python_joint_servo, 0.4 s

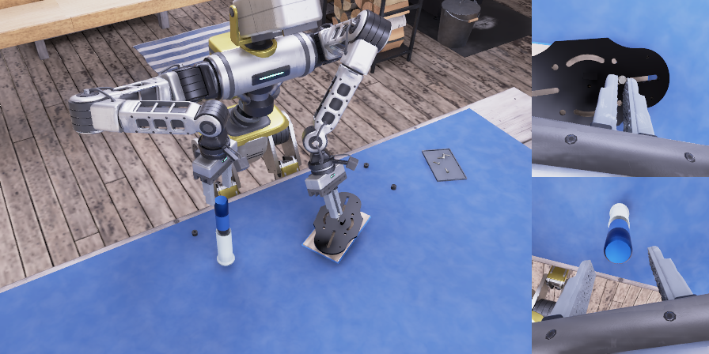R joints 127 67 -110 119 -71 96 19, 358 -279 1014, 0 0 -100, 51 -86 0, 58. L joints 127 -8 -139 110 81 -44 138, 436 15 863, 48 7 -87, 35 -93 11, 8. Torso joints 357. Base. Camera 1171 -601 1854, -65 36 -68, 48 88 0
right.servo_j([2.220, 1.165, -1.925, 2.071, -1.235, 1.670, 0.338])
right.gripper.move(0.058)
left.servo_j([2.221, -0.142, -2.433, 1.927, 1.422, -0.764, 2.416])
left.gripper.move(0.008)
torso.move(0.357)
base.move(0.000, 0.000, 0.000)

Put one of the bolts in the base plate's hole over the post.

right.servo_j([2.220, 1.166, -1.924, 2.071, -1.234, 1.671, 0.337])
left.servo_j([2.091, -0.127, -2.380, 1.919, 1.446, -0.972, 2.455])
left.gripper.move(0.000)
